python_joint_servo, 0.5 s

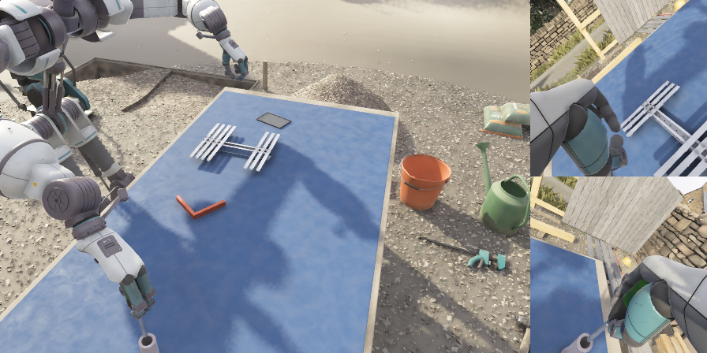R joints 124 68 -122 64 72 -32 40, 822 -798 252, 15 -12 -98, 87 -45 19, 21, tips 21 37 153, 34 78 154, 9 78 154. L joints 79 74 -58 127 61 -65 39, 618 299 281, 0 0 -100, -97 25 0, 0, tips 24 -45 133, 27 -72 135, 9 -54 92. Torso joints 490. Base. Camera 1232 -1219 968, -24 77 -59, 95 31 2
right.servo_j([2.162, 1.195, -2.121, 1.114, 1.251, -0.566, 0.692])
right.gripper.move(0.021)
right.move_thumb(0.021, 0.037, 0.153)
right.move_index(0.034, 0.078, 0.154)
right.move_middle(0.009, 0.078, 0.154)
left.servo_j([1.374, 1.294, -1.008, 2.215, 1.063, -1.141, 0.683])
left.gripper.move(0.000)
left.move_thumb(0.024, -0.045, 0.133)
left.move_index(0.027, -0.072, 0.135)
left.move_middle(0.009, -0.054, 0.092)
torso.move(0.490)
base.move(0.000, 0.000, 0.000)

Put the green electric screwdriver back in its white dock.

right.servo_j([2.071, 1.169, -2.134, 1.083, 1.209, -0.478, 0.776])
right.gripper.move(0.006)
right.move_thumb(0.023, 0.061, 0.145)
right.move_index(0.032, 0.066, 0.150)
right.move_middle(0.008, 0.068, 0.149)
left.servo_j([1.376, 1.296, -1.006, 2.216, 1.065, -1.141, 0.683])
left.move_middle(0.009, -0.054, 0.093)
